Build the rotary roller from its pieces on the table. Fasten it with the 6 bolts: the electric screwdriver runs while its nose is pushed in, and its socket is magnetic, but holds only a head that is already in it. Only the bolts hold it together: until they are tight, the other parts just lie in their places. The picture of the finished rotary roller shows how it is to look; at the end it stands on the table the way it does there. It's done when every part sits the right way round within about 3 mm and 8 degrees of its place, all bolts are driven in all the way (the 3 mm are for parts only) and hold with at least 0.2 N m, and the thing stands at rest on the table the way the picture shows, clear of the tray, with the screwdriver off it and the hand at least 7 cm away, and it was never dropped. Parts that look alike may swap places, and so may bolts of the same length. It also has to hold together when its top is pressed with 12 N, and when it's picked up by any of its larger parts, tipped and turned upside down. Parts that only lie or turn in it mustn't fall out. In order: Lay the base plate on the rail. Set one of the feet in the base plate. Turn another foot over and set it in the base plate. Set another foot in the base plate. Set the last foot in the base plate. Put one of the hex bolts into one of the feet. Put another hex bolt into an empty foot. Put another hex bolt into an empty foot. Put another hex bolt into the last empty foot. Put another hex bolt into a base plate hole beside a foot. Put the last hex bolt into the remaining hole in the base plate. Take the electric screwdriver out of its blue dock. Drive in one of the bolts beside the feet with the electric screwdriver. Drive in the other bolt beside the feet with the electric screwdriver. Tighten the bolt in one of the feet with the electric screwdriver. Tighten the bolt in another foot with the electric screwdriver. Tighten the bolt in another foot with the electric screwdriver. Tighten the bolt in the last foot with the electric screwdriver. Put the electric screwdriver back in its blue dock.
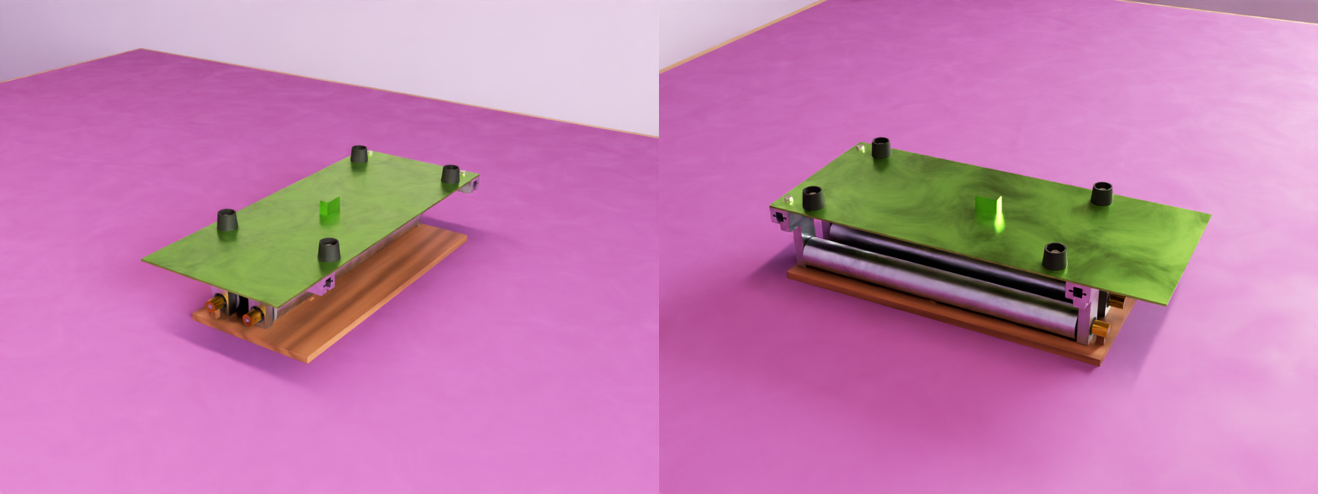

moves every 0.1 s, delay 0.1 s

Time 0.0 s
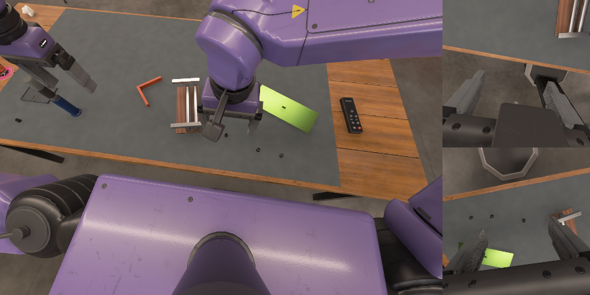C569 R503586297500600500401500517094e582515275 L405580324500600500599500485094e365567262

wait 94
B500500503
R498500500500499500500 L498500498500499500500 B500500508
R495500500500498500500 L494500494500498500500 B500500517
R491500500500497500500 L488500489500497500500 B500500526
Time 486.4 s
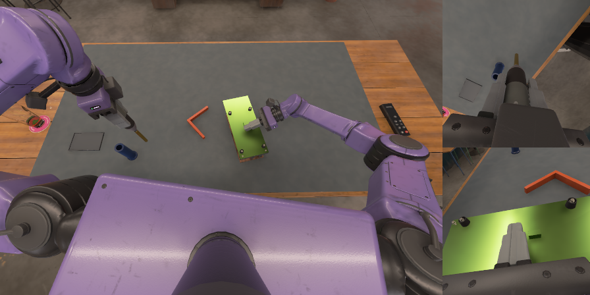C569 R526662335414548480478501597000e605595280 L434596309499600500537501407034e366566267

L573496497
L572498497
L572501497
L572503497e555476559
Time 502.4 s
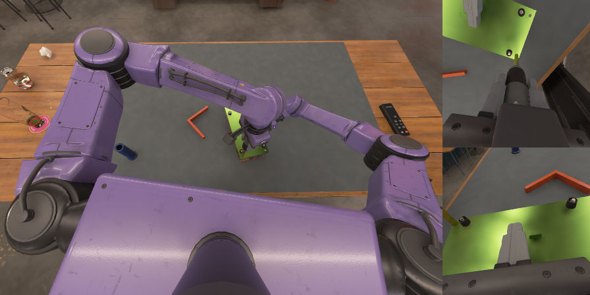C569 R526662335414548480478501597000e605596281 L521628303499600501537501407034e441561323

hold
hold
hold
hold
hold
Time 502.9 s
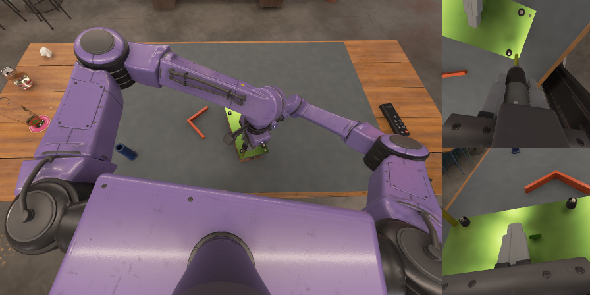C569 R526662335414548480478501597000e605596281 L521628303499600501537501407034e441561323

hold
hold
hold
hold
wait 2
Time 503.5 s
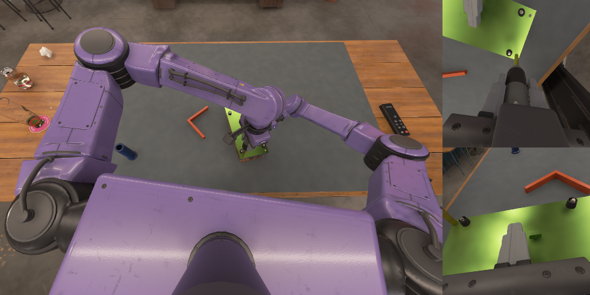C569 R526662335414548480478501597000e605596281 L521628303499600501537501407034e441561323

hold
hold
hold
hold
hold
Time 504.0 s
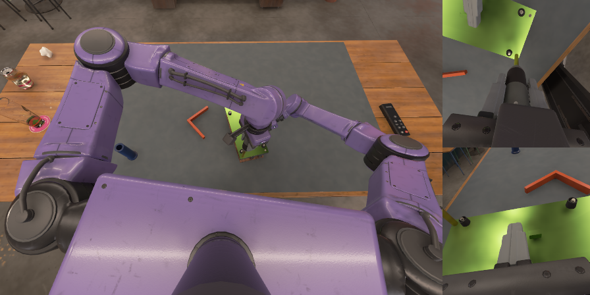C569 R526662335414548480478501597000e605596281 L521628303499600501537501407034e441561323

hold
hold
hold
hold
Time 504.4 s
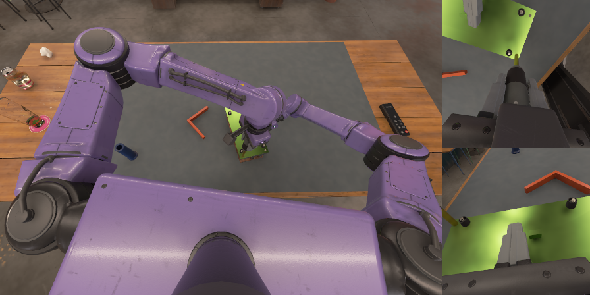C569 R526662335414548480478501597000e605596281 L521628303499600501537501407034e441561323

hold
hold
hold
hold
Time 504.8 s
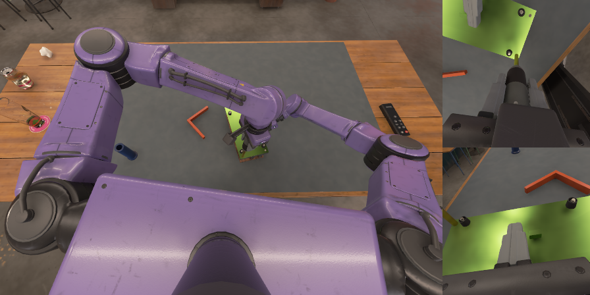C569 R526662335414548480478501597000e605596281 L521628303499600501537501407034e441561323

hold
hold
hold
hold
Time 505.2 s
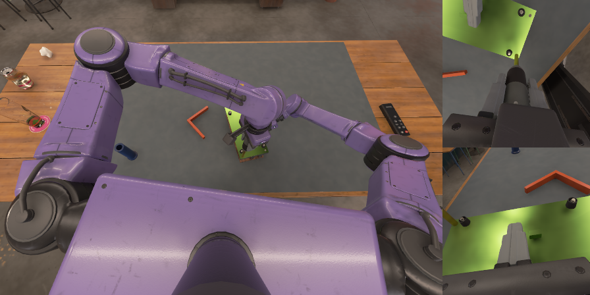C569 R526662335414548480478501597000e605596281 L521628303499600501537501407034e441561323

hold
hold
hold
hold
hold
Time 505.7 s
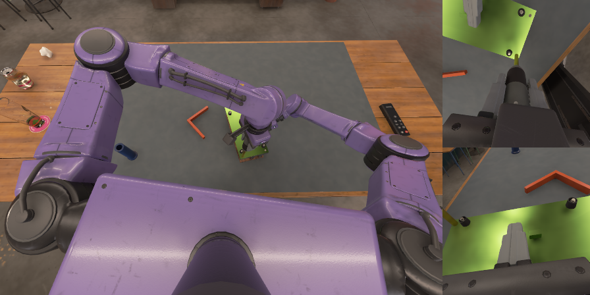C569 R526662335414548480478501597000e605596281 L521628303499600501537501407034e441561323

hold
hold
L500504501
L500503501
L500500501
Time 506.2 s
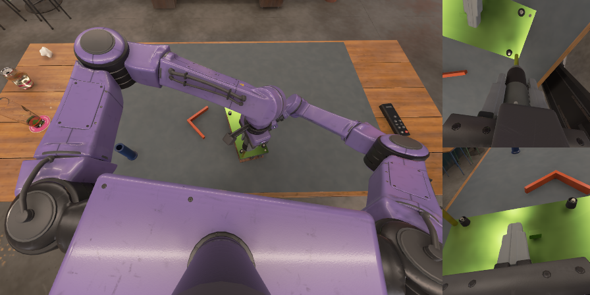C569 R526662335414548480478501597000e605596281 L521628303499600501537501407034e441561323

L499498501
L499496501
L499496501
L500496501
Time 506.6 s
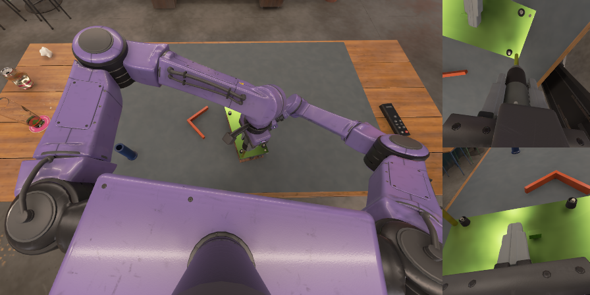C569 R526662335414547480478501597000e605595281 L521627303500600501537501407034e440560323

L500494501
L501488501
L503482500
L509476502e507488498
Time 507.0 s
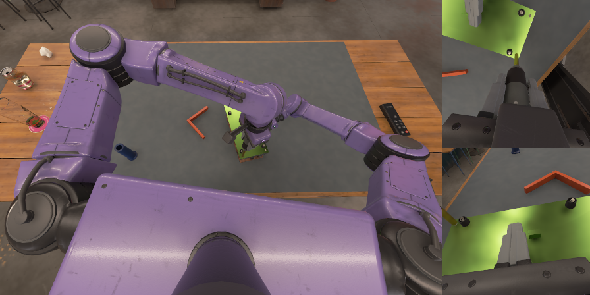C569 R526662335414547480478501597000e605595280 L521626303500600500537501407034e440559323

L519470505
L532469509
L545473511e539490493
L553484512
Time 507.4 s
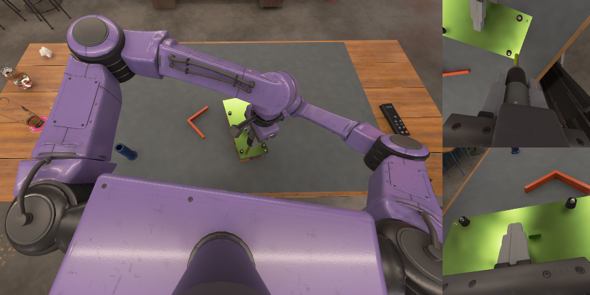C569 R526662335414548480478501597000e605595280 L525618304499600500537501407034e444555322

L554497512
L546507511
L533513509e530514493
L520512506
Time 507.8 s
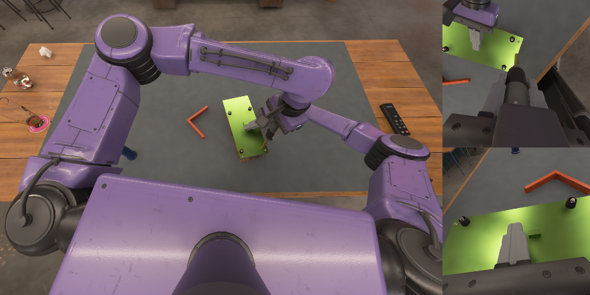C569 R525661335414547480478501597000e605595280 L541614308499600500537501407034e458554319

L510508504
hold
hold
hold
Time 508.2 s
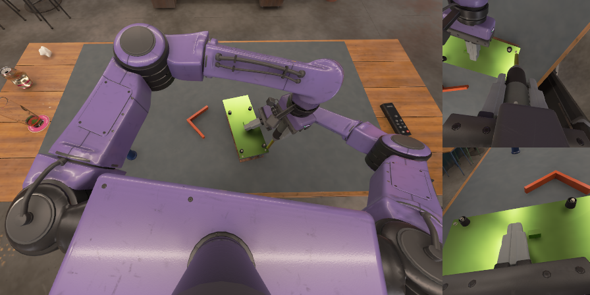C569 R526661335414547480478501597000e605595280 L546617309499600500537501407034e463557318

L500500500
hold
hold
hold
